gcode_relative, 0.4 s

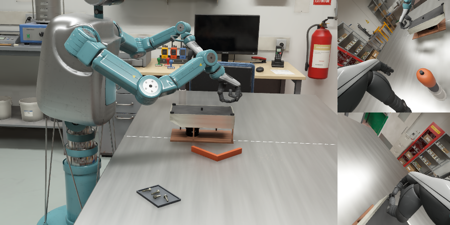R 656 -60 887, 4 2 -100, 96 26 4, 3, tips 17 33 106, 18 58 108, 6 45 63. L 499 401 953, 0 0 -100, -82 58 0, 96, tips 15 12 123, 21 -106 124, 4 -106 125. Base. Camera 553 -1827 1323, -8 96 -26, 100 9 2

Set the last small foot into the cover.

T1 G91 G1 X-0.2 Y-2.2 Z-14.8 A0.0 B0.0 C0.3 S0.0
